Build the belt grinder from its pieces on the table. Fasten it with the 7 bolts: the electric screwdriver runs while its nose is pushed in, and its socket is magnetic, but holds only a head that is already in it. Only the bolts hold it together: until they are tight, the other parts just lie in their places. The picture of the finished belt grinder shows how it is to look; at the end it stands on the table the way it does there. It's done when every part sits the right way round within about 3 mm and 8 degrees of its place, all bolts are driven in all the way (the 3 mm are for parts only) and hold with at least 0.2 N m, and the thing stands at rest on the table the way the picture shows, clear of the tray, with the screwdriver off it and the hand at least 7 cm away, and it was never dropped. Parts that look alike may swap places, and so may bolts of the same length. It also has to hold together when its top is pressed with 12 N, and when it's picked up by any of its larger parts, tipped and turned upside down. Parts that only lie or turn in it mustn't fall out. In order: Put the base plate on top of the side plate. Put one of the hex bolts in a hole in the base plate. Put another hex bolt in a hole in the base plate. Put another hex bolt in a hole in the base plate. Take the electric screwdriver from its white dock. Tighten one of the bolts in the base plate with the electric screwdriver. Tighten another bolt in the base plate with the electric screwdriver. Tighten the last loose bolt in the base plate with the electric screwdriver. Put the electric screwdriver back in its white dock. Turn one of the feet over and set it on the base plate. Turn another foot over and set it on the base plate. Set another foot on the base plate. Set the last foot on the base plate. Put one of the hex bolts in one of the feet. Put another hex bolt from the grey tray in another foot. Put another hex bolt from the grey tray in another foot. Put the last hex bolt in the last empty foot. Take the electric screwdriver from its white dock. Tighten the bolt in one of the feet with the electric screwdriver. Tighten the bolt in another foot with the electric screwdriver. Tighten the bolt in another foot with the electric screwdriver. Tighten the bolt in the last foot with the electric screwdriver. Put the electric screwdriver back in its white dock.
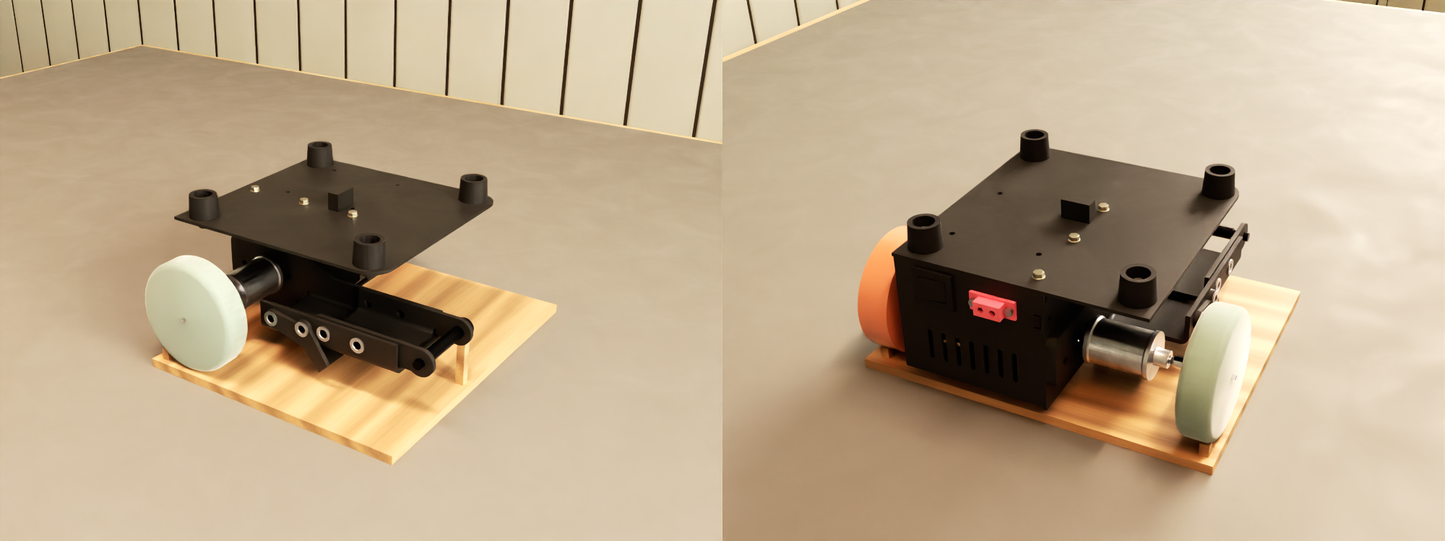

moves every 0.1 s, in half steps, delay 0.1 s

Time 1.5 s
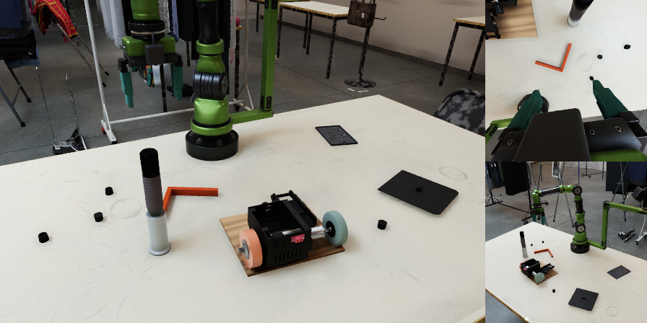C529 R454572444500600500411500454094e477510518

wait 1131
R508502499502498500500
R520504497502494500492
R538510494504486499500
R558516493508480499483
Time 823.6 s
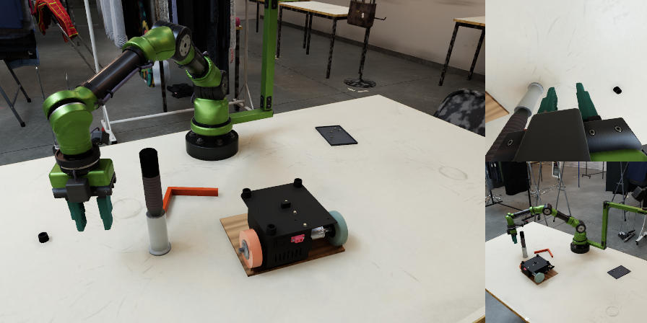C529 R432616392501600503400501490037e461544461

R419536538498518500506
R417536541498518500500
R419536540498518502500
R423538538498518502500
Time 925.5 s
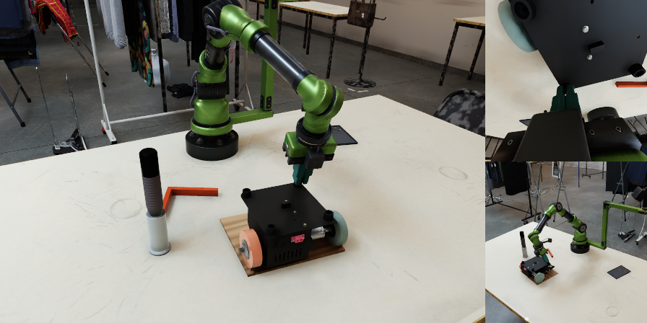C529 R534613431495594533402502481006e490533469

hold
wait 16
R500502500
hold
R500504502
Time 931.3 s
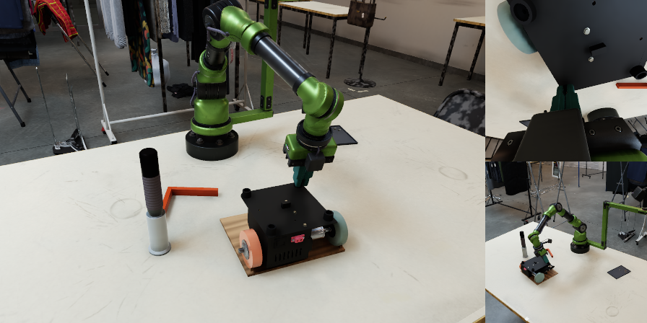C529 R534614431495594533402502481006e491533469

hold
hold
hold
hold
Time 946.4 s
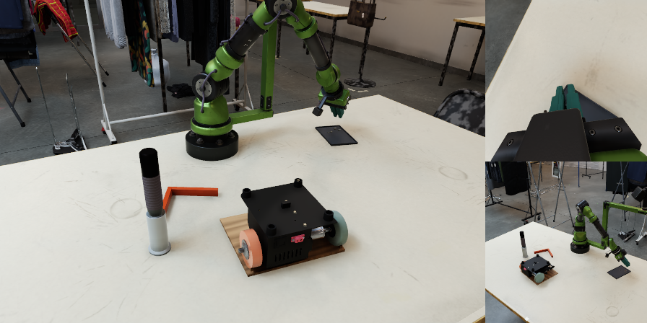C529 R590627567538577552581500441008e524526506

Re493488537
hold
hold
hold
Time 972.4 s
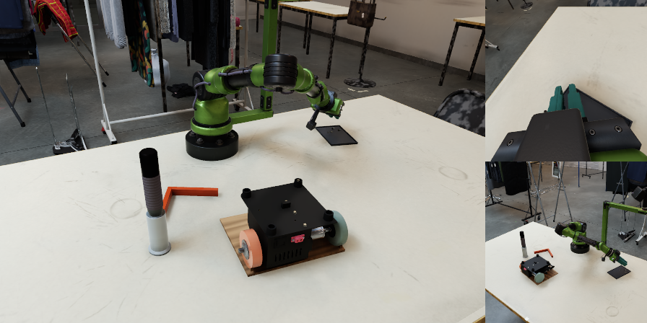C529 R586627564548557566581500441012e523561465

R500522502
R501536504500502500500
R503542504
R502536502
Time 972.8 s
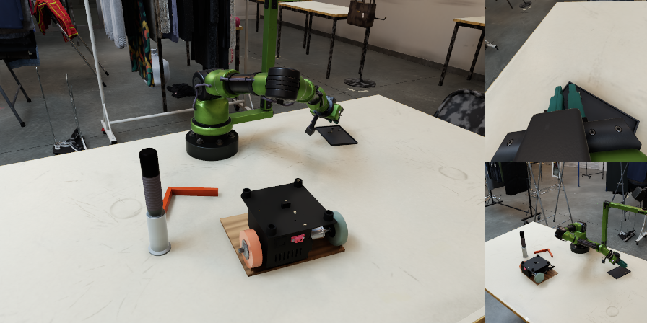C529 R586633565549558566581500441012e524568464

R500526500
R500516500500502500500
hold
hold
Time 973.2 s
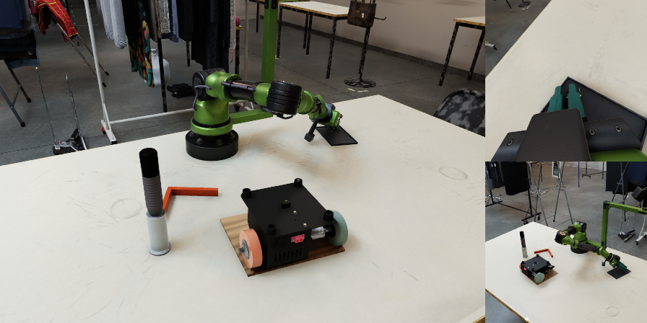C529 R587637565549557566580500440012e526576463

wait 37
R500500498
hold
hold
hold
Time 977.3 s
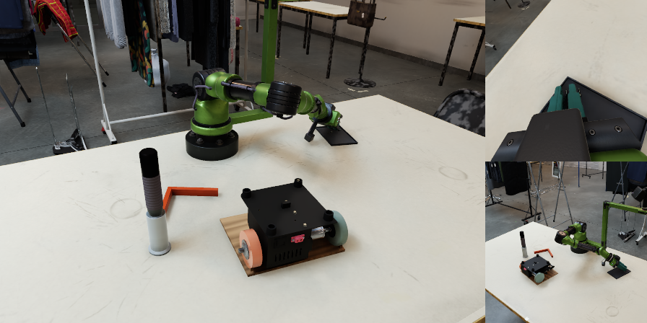C529 R587637565549557565580500440012e526576462

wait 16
R498500500500500500488
hold
R500500500
hold
hold
hold
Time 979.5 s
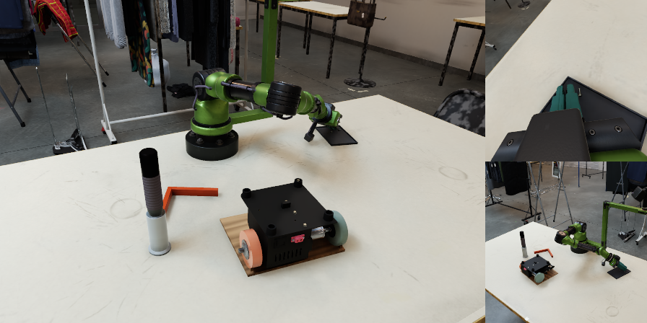C529 R586637565549557565580500440006e525576462

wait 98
R500496500
R500490500
R500484500
R500478498502502502500
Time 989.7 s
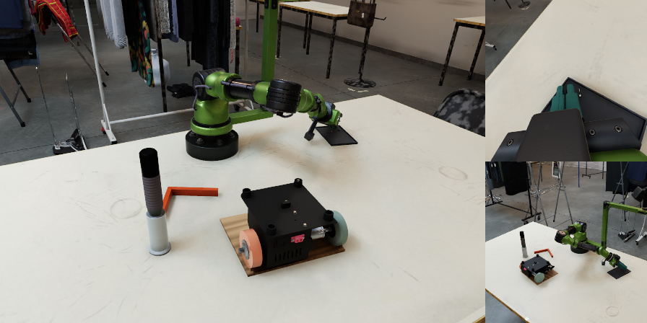C529 R586636565549557565580500440006e525575462

R500474488505508505500e485480494
R502472475508516511500
R500472460511526517500
R498474448515534522500e453490473
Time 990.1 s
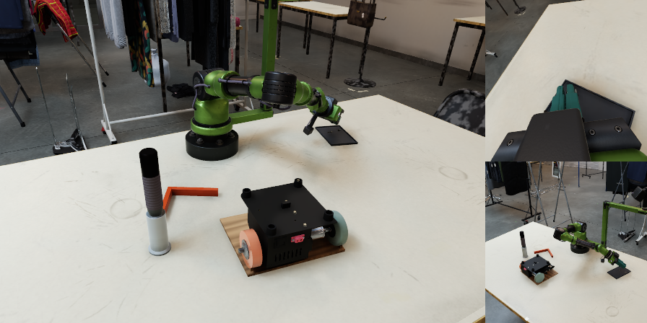C529 R587630561552558563574507433006e522570461

R497476438520540525500
R496480434520544527500
R494482434522546527500e444496474
R492482432522546525500
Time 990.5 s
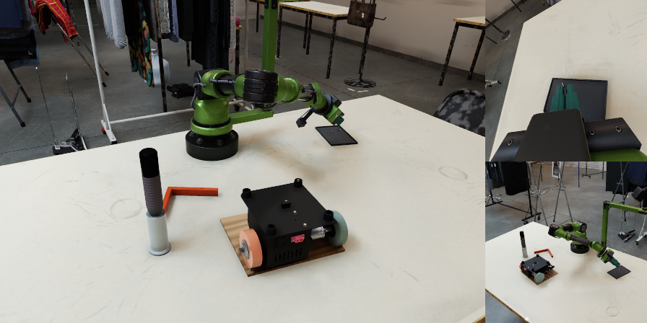C529 R586625547559560554546530417006e511567456

R488482435522546525500e440498479
R486484435522546523500
R486484435524548523500
R486484433523548521500
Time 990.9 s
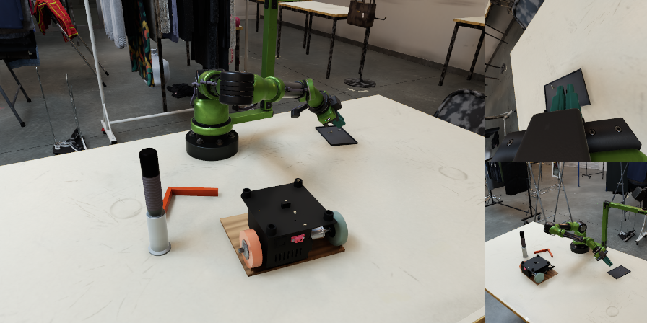C529 R583621532565563543508551414006e498567451

R484484434523548519500e443488494
R483486438523548519500
R483488438523550517500e447486500
R482488436522550515500
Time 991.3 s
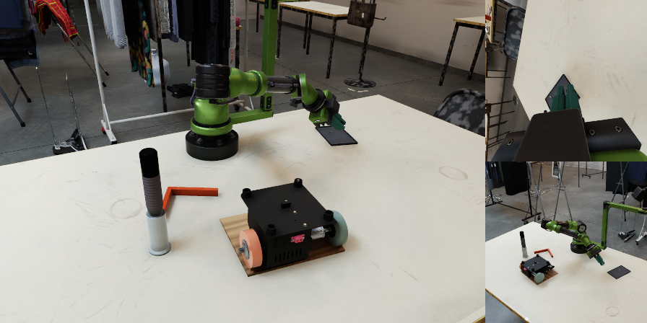C529 R579618518569566530470564429006e485563450

R481488438524550515500
R481488440524552513500e455480509
R483488440522552511500
R483488440522552511500e464478513
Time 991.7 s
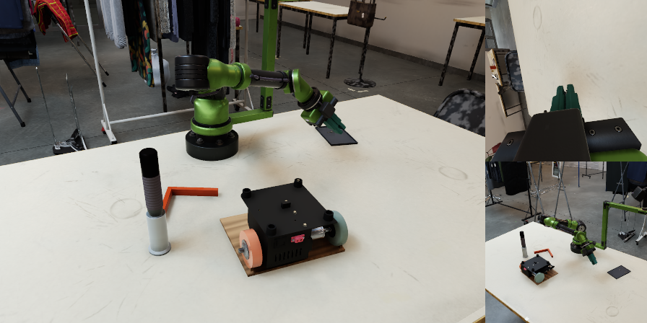C529 R576615506571569516444569455006e474559451

R481490440522552509500
R481490440521552507500
R481490440519554505500e472472518
R479488440519554503500
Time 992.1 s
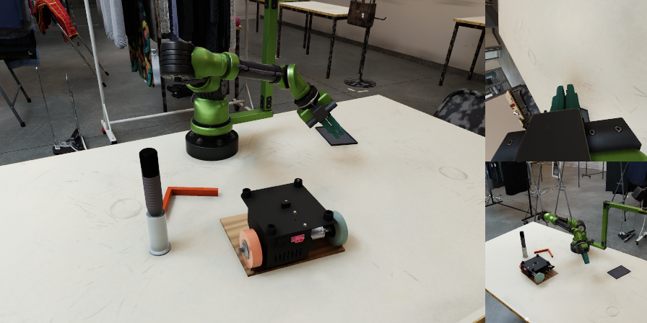C529 R571613491569572498428569498006e466553455

R477488441521554503500
R477490439521554503500e479470523
R479488440518554501500
R479488442516554500500
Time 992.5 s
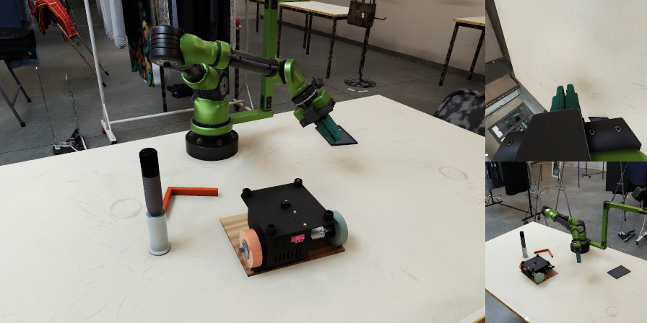C529 R566610478563575482434565537006e461547459

R477490443518554497500e494468525
R478492445518556497500
R474492447516556498500e498468527
R472490450516554496500
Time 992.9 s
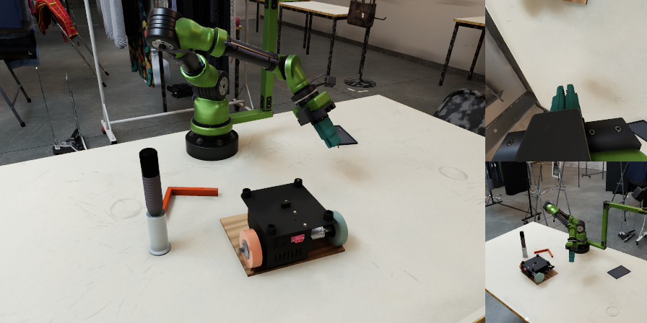C529 R561608466554578468457558569006e459539466

R470490450516554496500
R468492450516556496500
R467492452515556494500e502472528
R465494457515556492500
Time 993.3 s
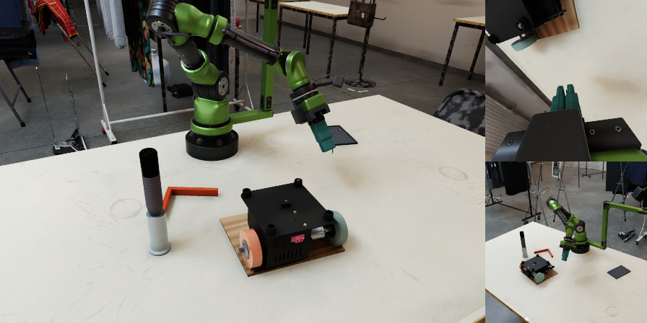C529 R554606454541581457493549587006e459532472

R464496459515556492500
R464496459513556492500e508478525
R462496461513556490500
R460496463513554490500
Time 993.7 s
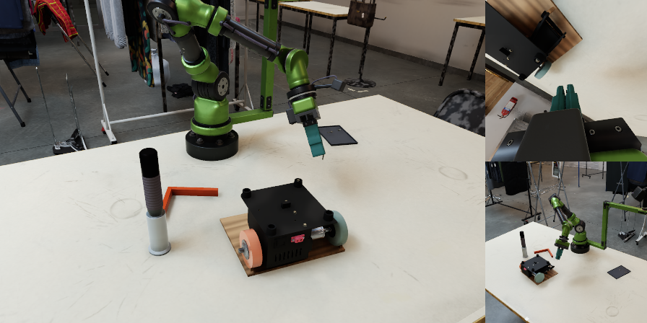C529 R547605446528583452529540587006e459527478

R461498467513554490500
R461498471511554490500e511484521
R459500472510554488500
R457504472510556488500
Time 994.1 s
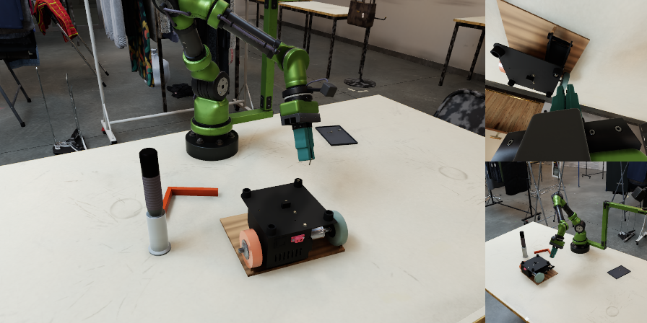C529 R537605438513586452569527567006e461523483

R456506474510556488500
R454506478508554489500e506492513
R454508478508556487500e508490515
R455510480508556487500e527480530
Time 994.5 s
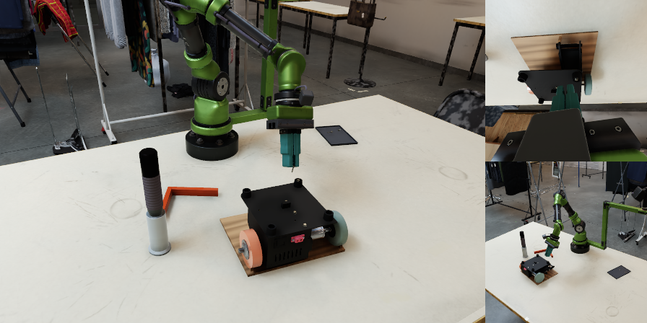C529 R527606433502589455593515534006e463520487

R453510483508556489500e538474539
R449508481506556489500e535480533
R449508483506556487500
R451508485504552487500
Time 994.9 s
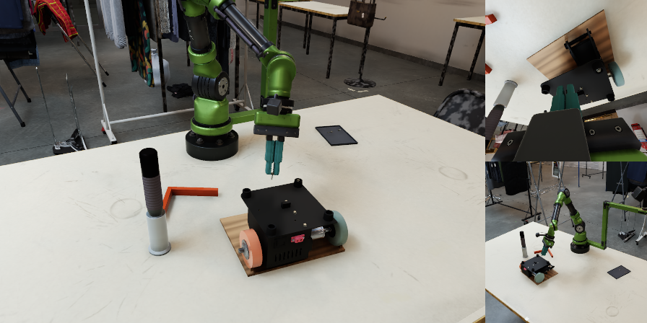C529 R518608429493592461600506497006e469516494

R458508490505546491500
R467506493503538493500
R477504495501524496500
R487502496502514498500
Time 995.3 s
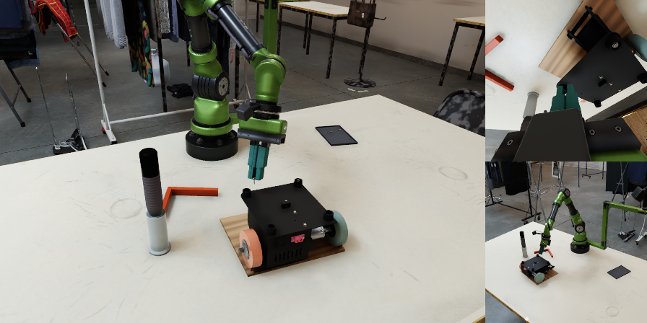C529 R508610427488594467592498460006e470516494

R494500499
R498500500500502500500
hold
hold
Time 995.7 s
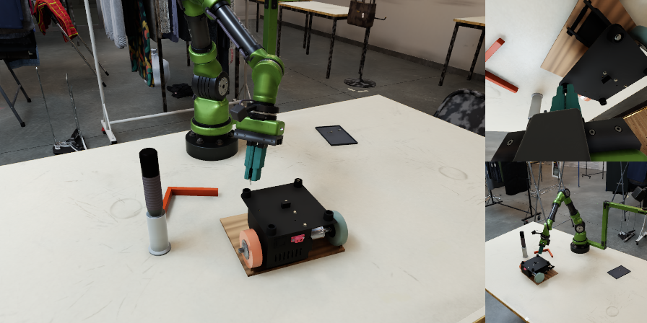C529 R507610426487594468590498456006e470516494

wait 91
R498502498
R497502496
R495502493e504500499
R492504489
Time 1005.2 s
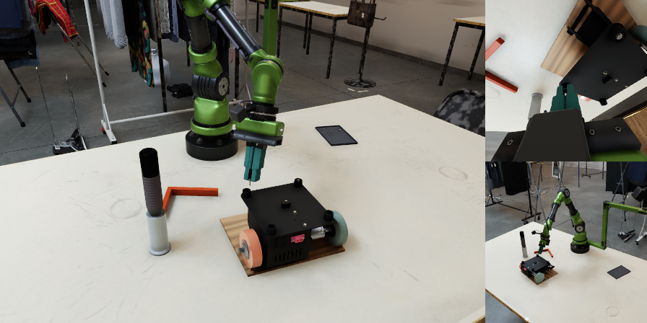C529 R506610426487594468590498456006e469516494

R495508491
R497512494
R498510498
R498508500
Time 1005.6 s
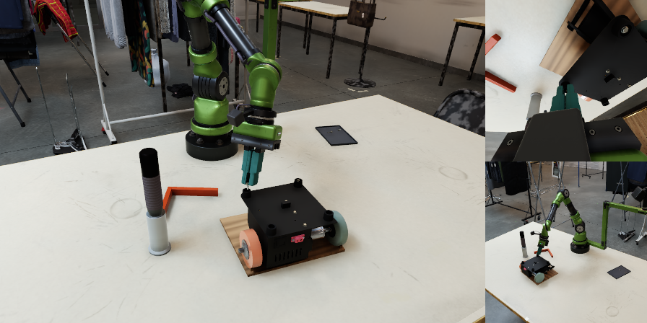C529 R505611424487594468590498456006e470517492

hold
R500502500
hold
hold
hold
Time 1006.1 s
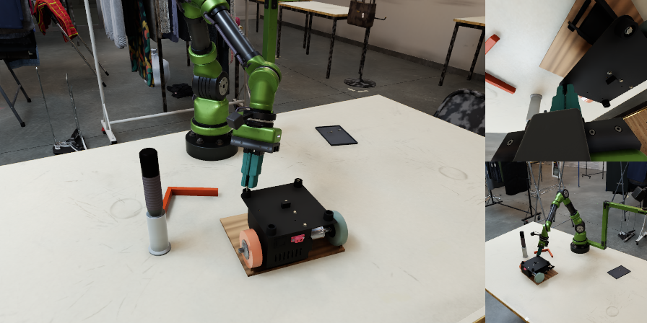C529 R505613424487594468590498456006e469517491

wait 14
R498502498
R498506498
hold
R500504500
R500502502
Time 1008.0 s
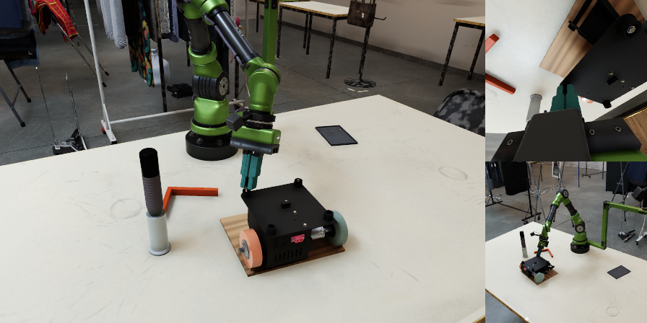C529 R505614424487594468590498456006e469517491

hold
R500500502
R498500502
R498500500
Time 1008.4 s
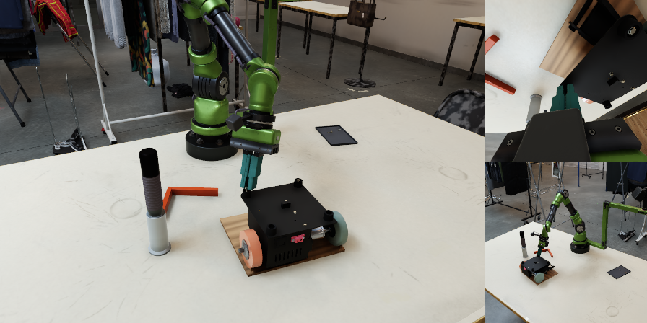C529 R505614424487594468590498456006e469517491

hold
R499502496
R501502496
R504500497
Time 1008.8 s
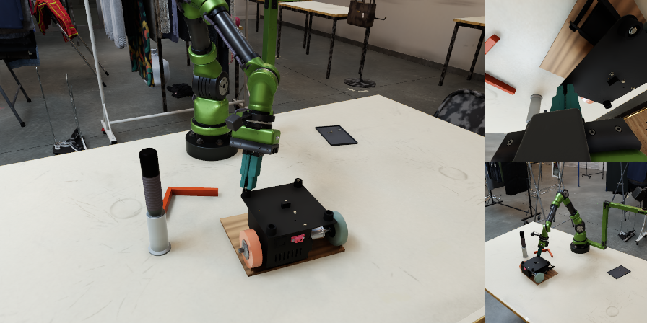C529 R505614424487594468590498456006e469517491

hold
R502502502
hold
R500502502
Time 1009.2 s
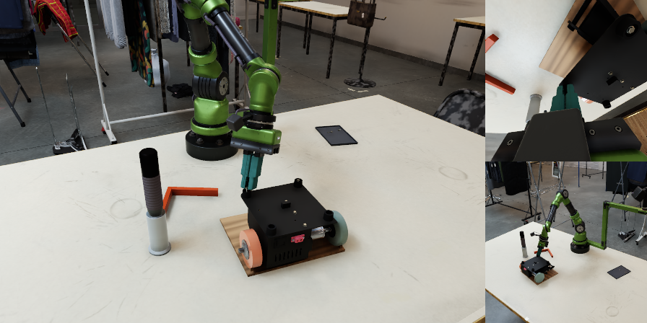C529 R505614424487594468590498456006e470517491

R498502502
hold
hold
hold
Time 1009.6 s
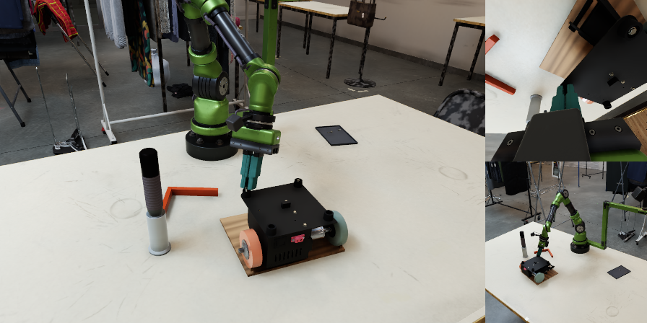C529 R505614424487594468590498456006e469517491

hold
hold
hold
hold
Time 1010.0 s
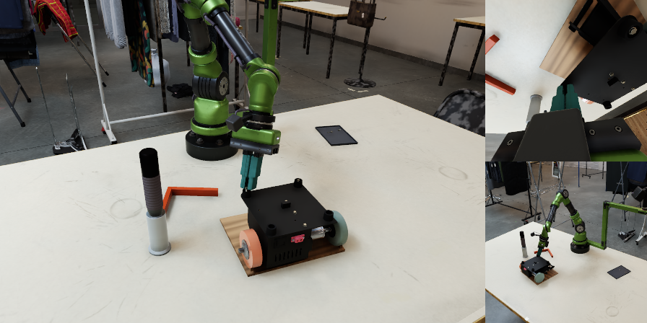C529 R505614424487594468590498456006e469517491

hold
hold
hold
hold
